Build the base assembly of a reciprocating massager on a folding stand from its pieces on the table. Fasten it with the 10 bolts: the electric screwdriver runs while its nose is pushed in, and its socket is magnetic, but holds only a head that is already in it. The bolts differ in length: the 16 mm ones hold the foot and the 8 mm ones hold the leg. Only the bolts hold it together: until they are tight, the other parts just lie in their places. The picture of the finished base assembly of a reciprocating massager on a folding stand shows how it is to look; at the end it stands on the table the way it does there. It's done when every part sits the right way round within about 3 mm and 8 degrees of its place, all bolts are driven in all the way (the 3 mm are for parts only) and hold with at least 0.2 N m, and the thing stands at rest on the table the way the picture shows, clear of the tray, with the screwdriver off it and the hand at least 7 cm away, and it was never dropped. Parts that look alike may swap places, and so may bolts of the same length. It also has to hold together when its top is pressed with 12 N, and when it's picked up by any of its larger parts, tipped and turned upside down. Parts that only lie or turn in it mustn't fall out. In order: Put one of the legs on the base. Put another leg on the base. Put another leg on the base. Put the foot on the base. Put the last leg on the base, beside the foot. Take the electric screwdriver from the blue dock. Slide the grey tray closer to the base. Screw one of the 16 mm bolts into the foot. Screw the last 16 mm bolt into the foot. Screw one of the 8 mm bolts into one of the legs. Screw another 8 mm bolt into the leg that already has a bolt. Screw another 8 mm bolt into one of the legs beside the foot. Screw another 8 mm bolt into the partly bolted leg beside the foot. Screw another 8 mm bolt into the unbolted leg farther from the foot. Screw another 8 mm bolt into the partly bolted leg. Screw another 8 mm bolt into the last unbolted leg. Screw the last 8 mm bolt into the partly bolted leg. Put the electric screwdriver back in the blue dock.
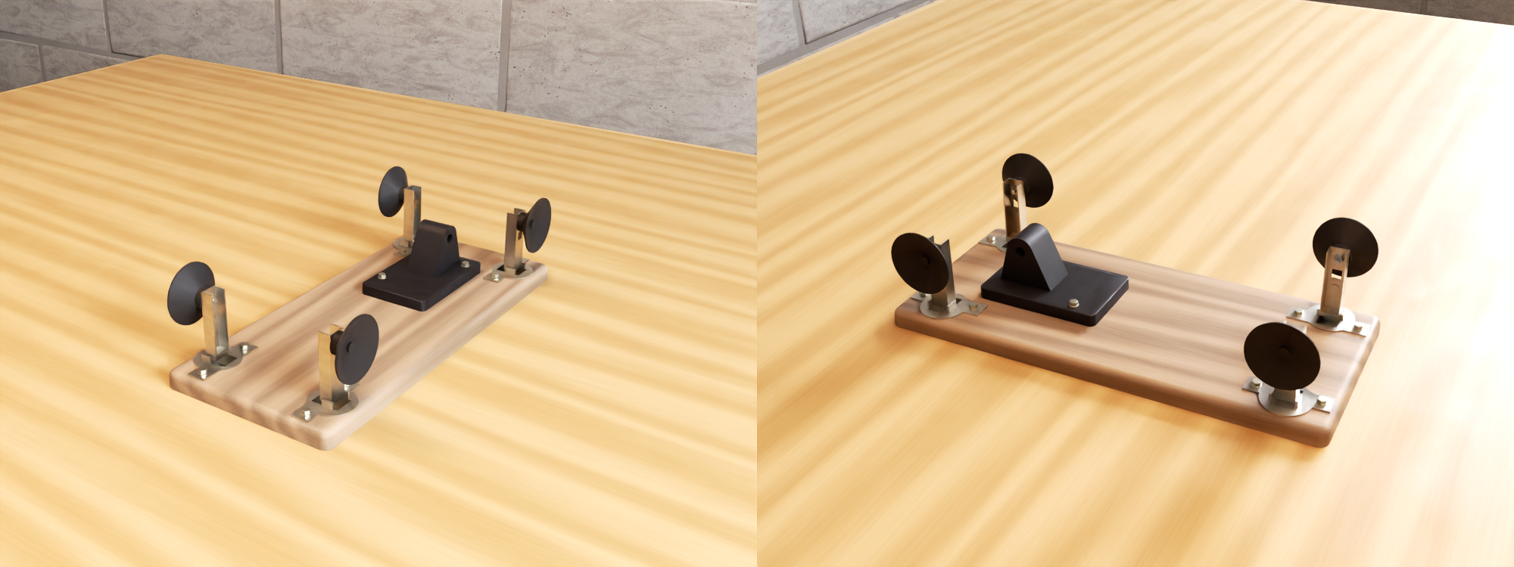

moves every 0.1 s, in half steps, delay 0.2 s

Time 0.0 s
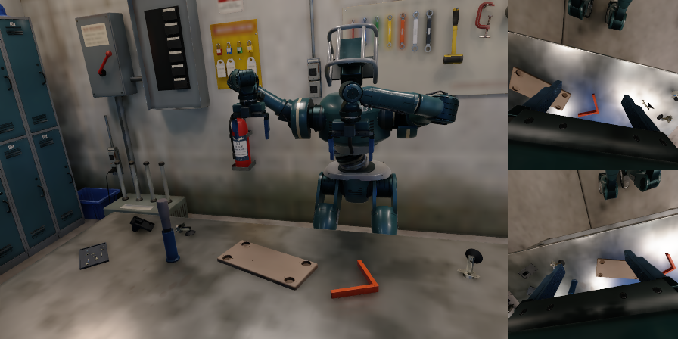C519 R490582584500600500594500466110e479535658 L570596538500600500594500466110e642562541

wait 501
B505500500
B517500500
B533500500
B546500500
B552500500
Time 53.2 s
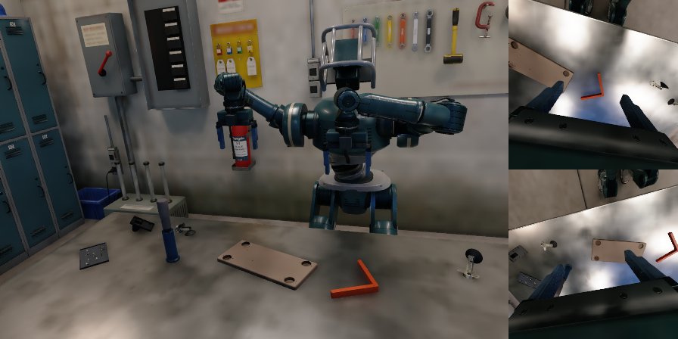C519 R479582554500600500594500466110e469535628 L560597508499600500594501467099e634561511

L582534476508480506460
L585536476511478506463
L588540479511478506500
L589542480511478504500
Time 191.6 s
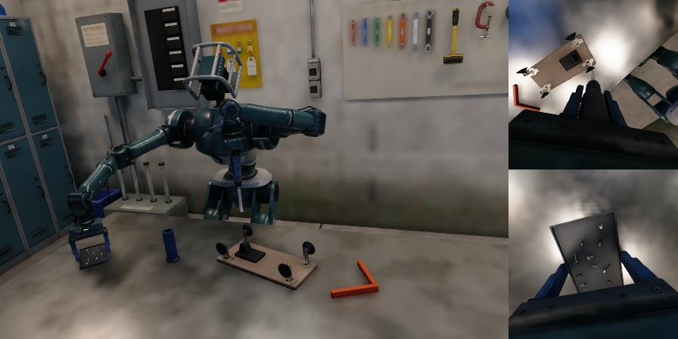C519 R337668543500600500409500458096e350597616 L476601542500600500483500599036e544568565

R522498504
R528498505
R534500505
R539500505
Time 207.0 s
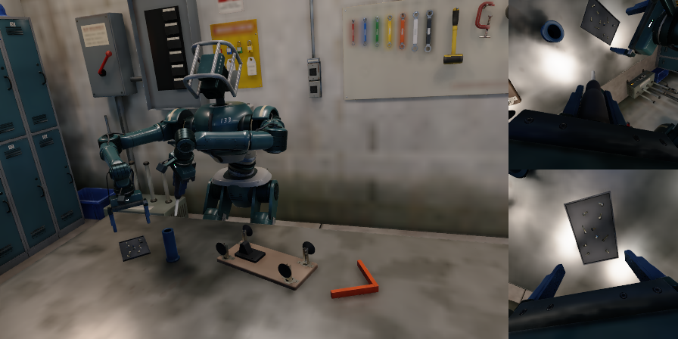C519 R370648562500600499410499457110e338586628 L420614551468586540449449569036e510577555

R491432566 L470506502508492503500
R493438565 L490500501
R495450552
R498464537
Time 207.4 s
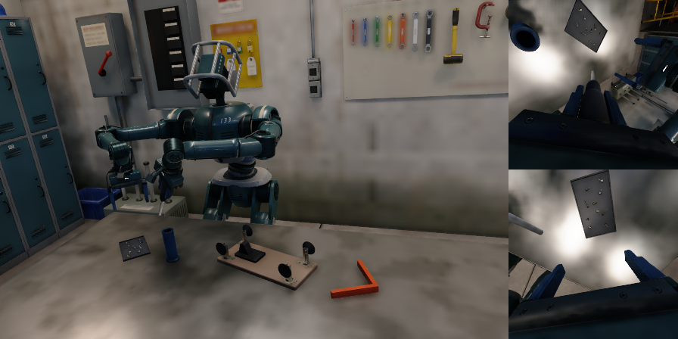C519 R368633576500600499410499457110e331579641 L409616553461580546445440558036e500581555

R499478520
L500498500501500502500
L500498500
hold
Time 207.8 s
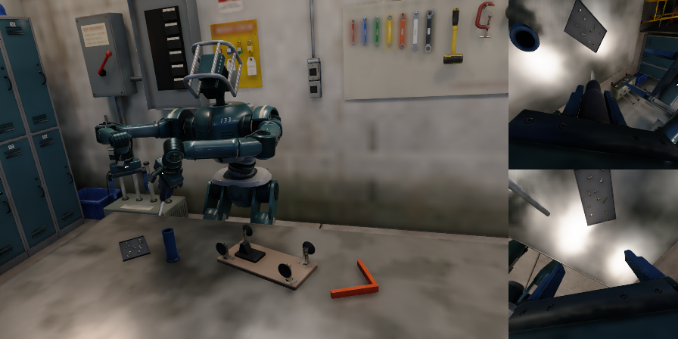C519 R368626583500600499410500457110e328577648 L409616553461580546445440558036e500581555

hold
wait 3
B500502500
B500506500
B500512500
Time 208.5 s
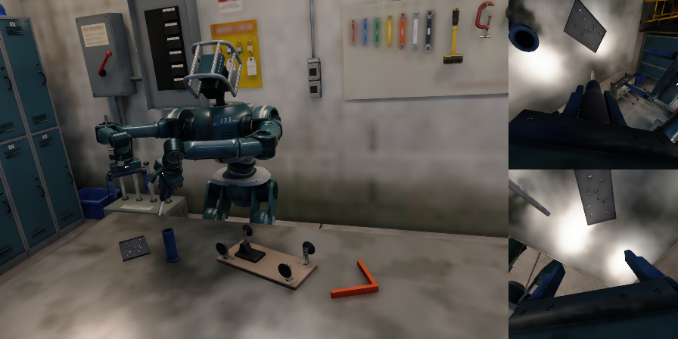C519 R368626583500600500410500457110e328577648 L409616553461580546445440558036e500581555

B500517500
B500522500
B500526501
B500530501
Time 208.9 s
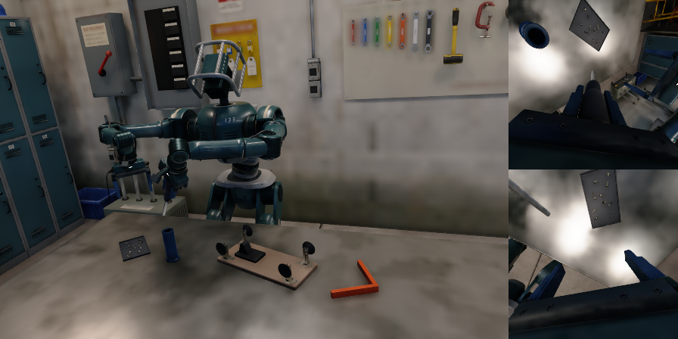C519 R373626581500600499410500457110e333577646 L414616551461580546445440558036e504581553

B500532500
B499534500
B499535501
R501498502 B500535501
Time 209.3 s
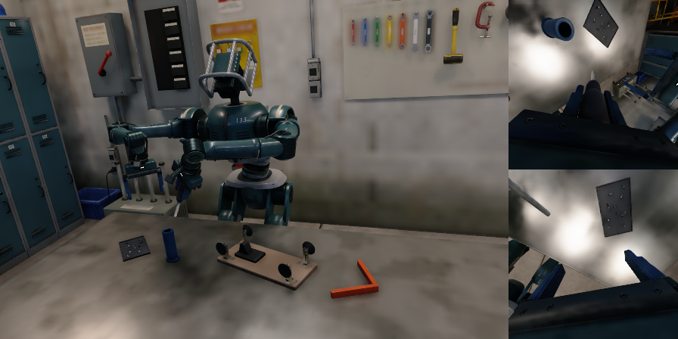C519 R388626575500600500410500457110e348577640 L429616545461580546445440558036e520581548

B500534500
B500533500
B500530500
B500527500
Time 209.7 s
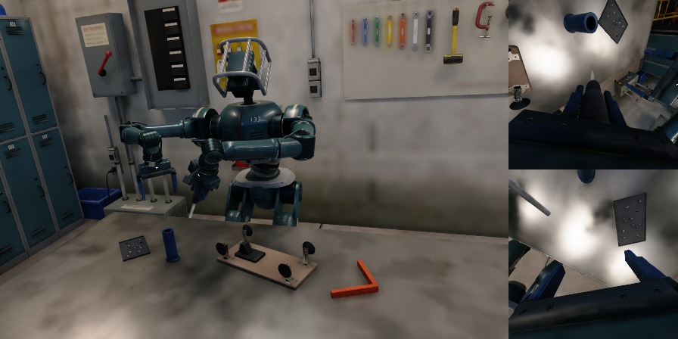C519 R401626571500600500410500457110e359577636 L442616540461580546445440558036e531581544

B500523501
B500518501
B500513500
B500508500
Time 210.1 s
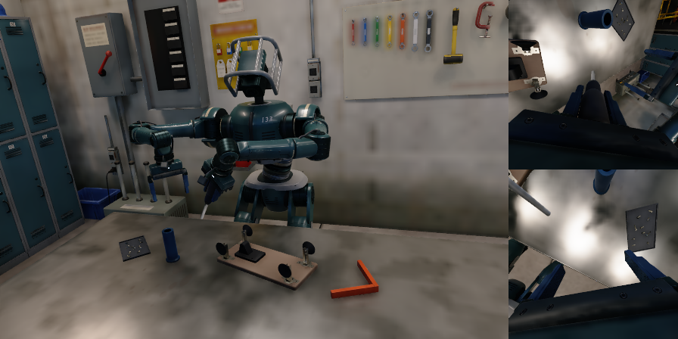C519 R412626566500600500410500457110e371577631 L453616536461580546445440558036e543581539

hold
hold
hold
hold
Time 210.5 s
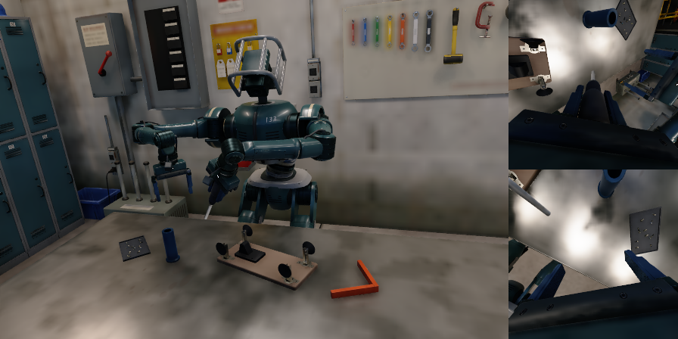C519 R414626565500600500410500457110e375577630 L456616535461580546445440558036e547581538

hold
hold
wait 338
R499502498500504500460
R493506495500516500460
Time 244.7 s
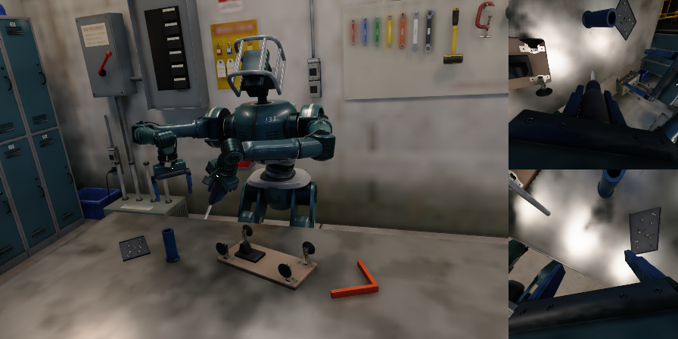C519 R414626565500600500410500457110e374577630 L456616535461580546445440558036e546581538

R486514491500534500460
R477522486500556500460
R470528484500572500460
R469530482500580500460
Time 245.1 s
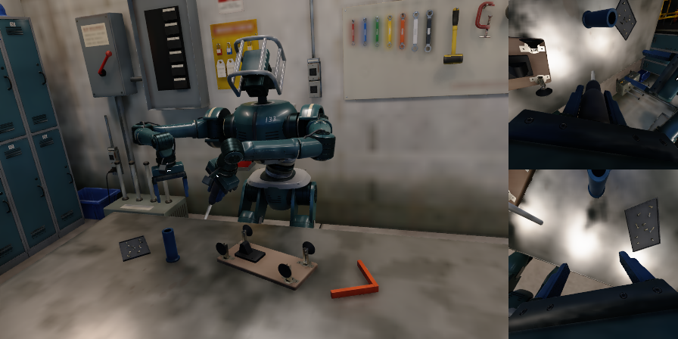C519 R412628564500600500403500475087e374577630 L456616535461580546445440558036e546581538

R466532482500584500460
R466532482500584500460
R463532482498584501460e500506497
R463532482498584501463
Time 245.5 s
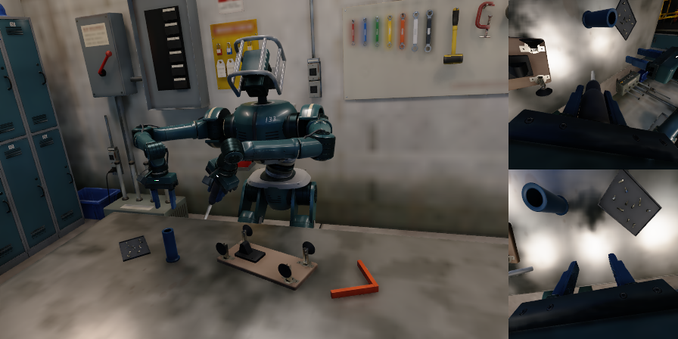C519 R404635560500600500406500535051e374580630 L456616535461580546445440558036e546581538

R466534482500584500500
R467534481500584500500
R467532481500586500500
R466530482500586500500
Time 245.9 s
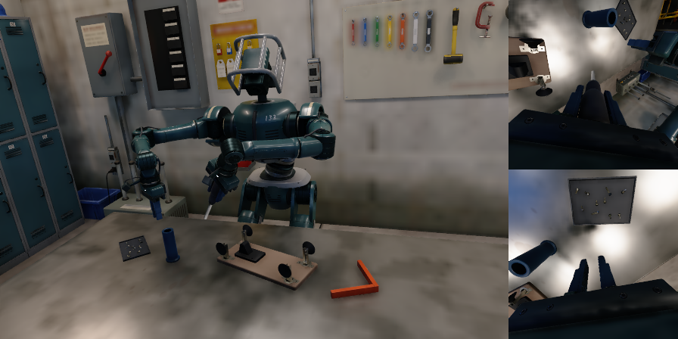C519 R396642556500600500447500585015e375582629 L456616535461580546445440558036e547581538

R464532484498584501500e504506489
R464532484498584501500
R464532484500584500500
R467536484500582500500
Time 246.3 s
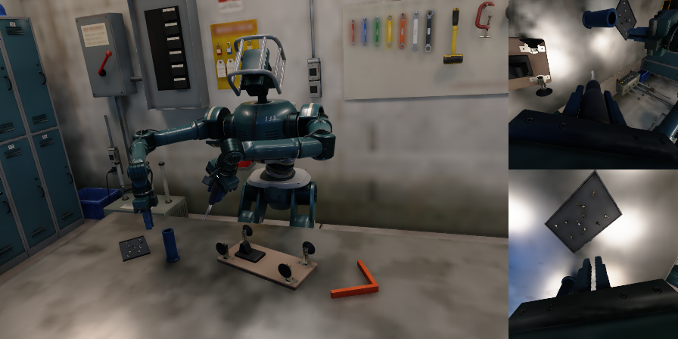C519 R387651552500600500518500598009e376586626 L456616535461580546445440558036e546581538

R473538484500574500500
R477538489501558502500
R483536493498538501500
R490528495498518501500
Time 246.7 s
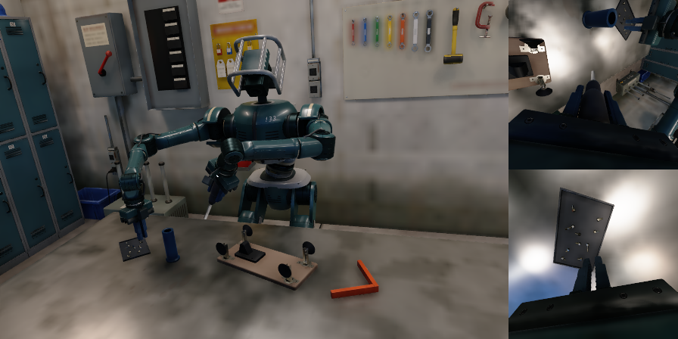C519 R382658549500600500563499577009e377589623 L456616535461580546445440558036e546581538

R494518500
hold
hold
hold
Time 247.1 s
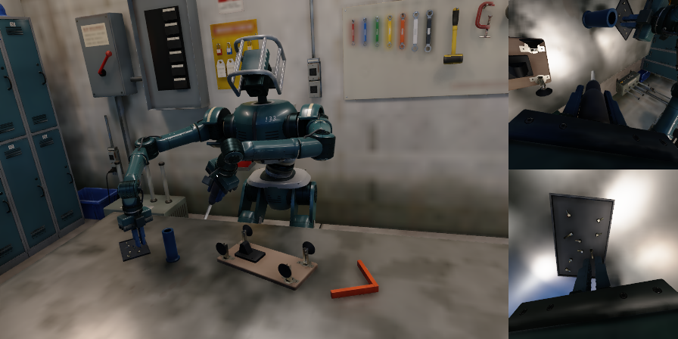C519 R380663549500600500573500569009e378591621 L456616535461580546445440558036e546581538

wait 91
R500502500500502500500
R500506500500504500500
R498510501500508500500
R497512500500510500500
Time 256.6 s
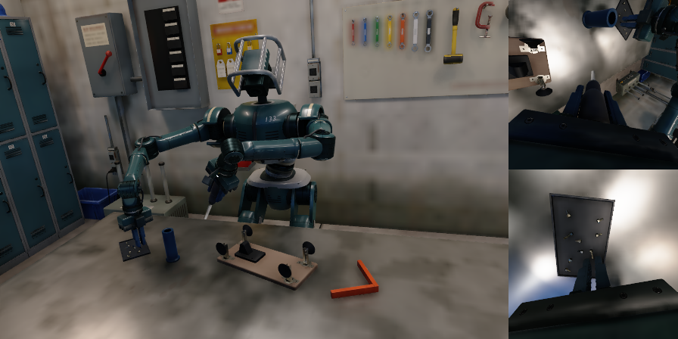C519 R380663549500600500573500569009e378591621 L456616535461580546445440558036e546581538

R497514500500508500500
R498514501500504500500
R500510503
R500504500
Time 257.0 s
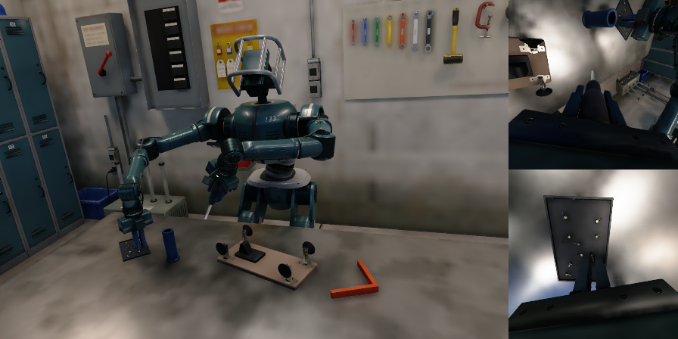C519 R379666549500600500577500564009e379593621 L456616535461580546445440558036e546581538

R500502500
hold
R500502500499502498491
hold
R500502500500500500500
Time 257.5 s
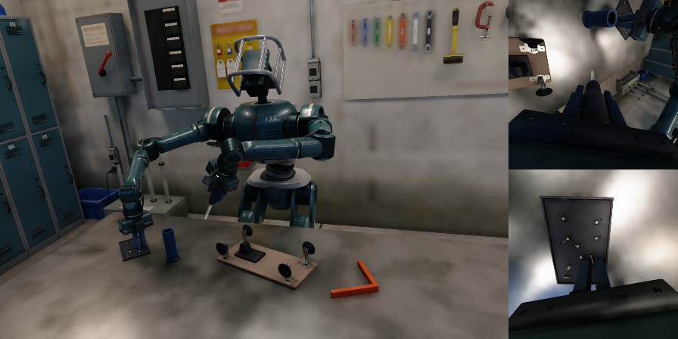C519 R379667549500600500577500564009e379593621 L456616535461580546445440558036e546581538

hold
hold
hold
hold
hold
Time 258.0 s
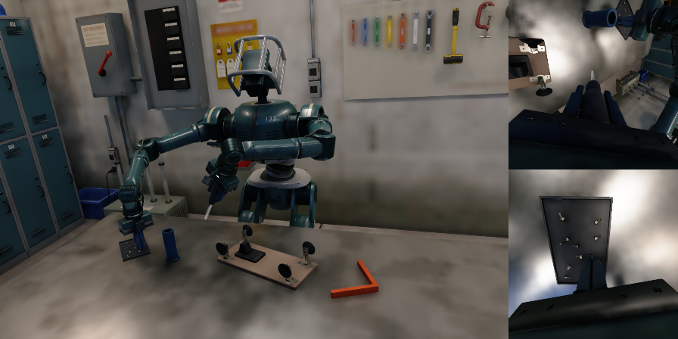C519 R379667549500600500577500563002e379593621 L456616535461580546445440558036e546581538

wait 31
R500498500
R500490500500498500500
R508480501499488498500
R520472501495474497500
R531474502489454494500
R542480506485434492500
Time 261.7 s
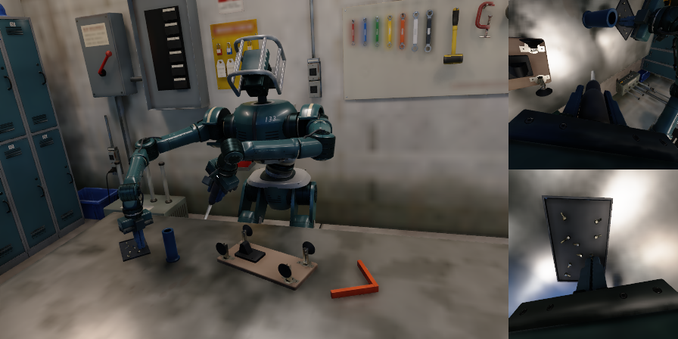C519 R380665549501600500575500566002e378592622 L456616535461580546445440558036e546581538

R551488506481422493500
R552494508478418496500e487496533
R549498507475420498500
R551498506473420500500
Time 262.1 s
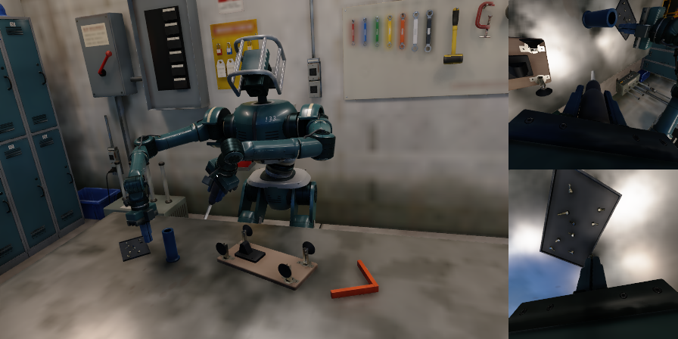C519 R389661550508599490537506593002e375591628 L456616535461580546445440558036e546581538

R553496506472418501500
R553496506470420505500
R552494508467422508500
R552492508464422510500
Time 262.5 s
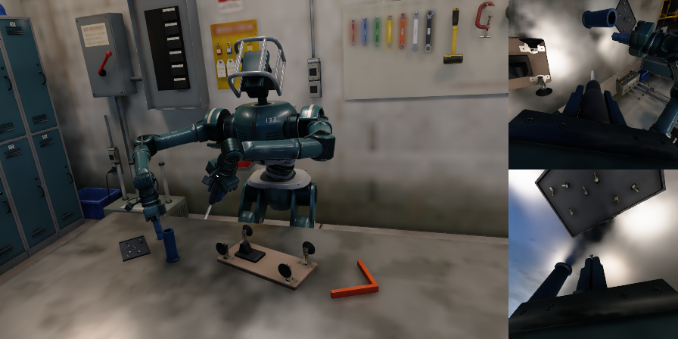C519 R400660551518596478477526594002e373592634 L456616535461580546445440558036e546582538

R551492506462422512500e496500522
R551492506462424515500
R552494508459428517500
R552494508456428520500
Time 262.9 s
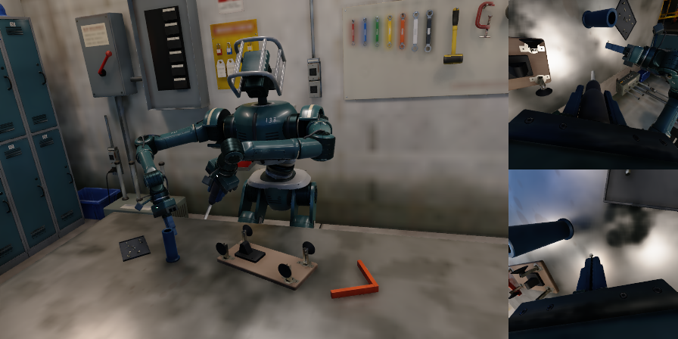C519 R413658552528589465423543548002e372593641 L456615535461580546445440558036e546582538

R551494506455430521500
R551492506455432524500
R552490508453434525500
R553488506453438525500
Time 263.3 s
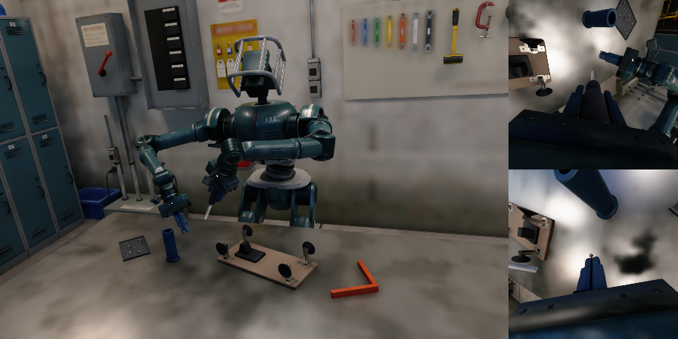C519 R423657553536582455408538494002e372595644 L456616535461580546445440558036e546582538

R549486502459448523500e500498497
R540478494468464518500
R529474488481478512500
R518480490493490504500
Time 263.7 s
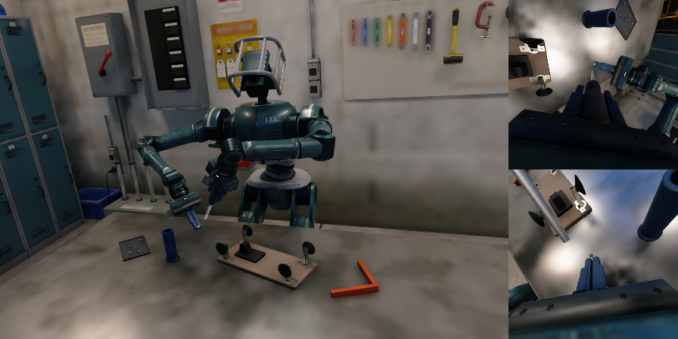C519 R435654555544573447417509444002e372596645 L456616535461580546445440558036e546582538

R509488495
R503494497500500500500
hold
hold
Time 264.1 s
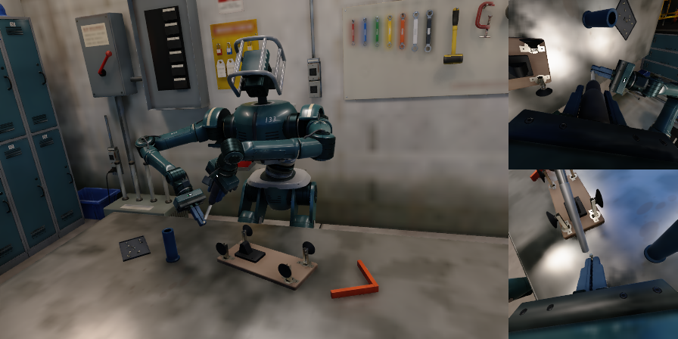C519 R439650553546570445423500436002e372595643 L456616535461580546445440558036e546582538

hold
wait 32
L499502498
L496506493
L495508494
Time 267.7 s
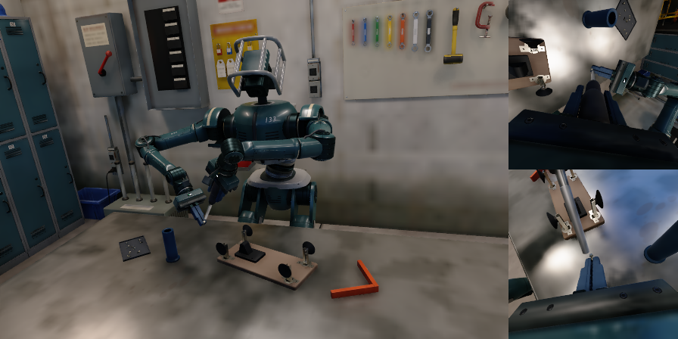C519 R439649552546570445423500436002e372595643 L456616535461580546445440558036e546582538

L496508498
R501498502 L497506500
L498504501
hold
